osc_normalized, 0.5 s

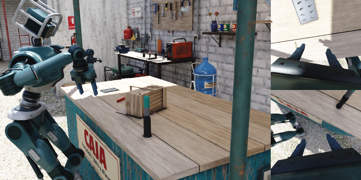R 391 -324 275, 11 32 -94, 94 -34 -1, 70. L 167 690 146, 0 -1 -100, 15 -99 1, 72. Base. Camera 719 -1607 599, -8 97 -24, 100 7 -3

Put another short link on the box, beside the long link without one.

[0.000, 0.000, 0.000, 0.000, 0.000, 0.000, -0.27, -0.437, 0.455, -0.288, 0.004, -0.003, 0.192, -0.36, 0.000, 0.000, 0.000]
